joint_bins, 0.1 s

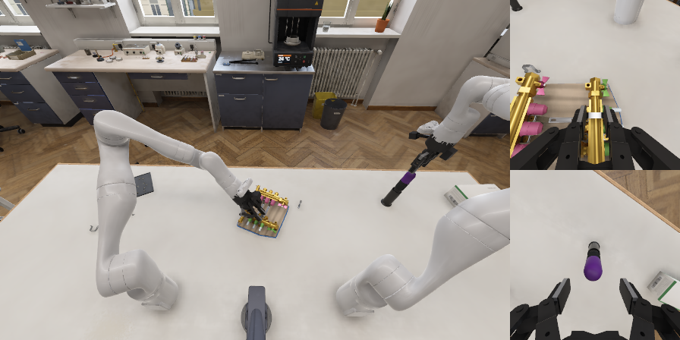R joints -58 36 -40 72 23 80 49, 479 -639 263, 0 0 -100, 50 -86 0, 71. L joints -19 66 -64 113 24 28 71, 353 -4 82, -30 -64 -71, -91 43 0, 26. Camera -81 2 826, 68 2 -73, 3 -100 0

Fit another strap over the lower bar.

128 128 128 128 128 128 128 211 128 129 129 128 129 127 129 68
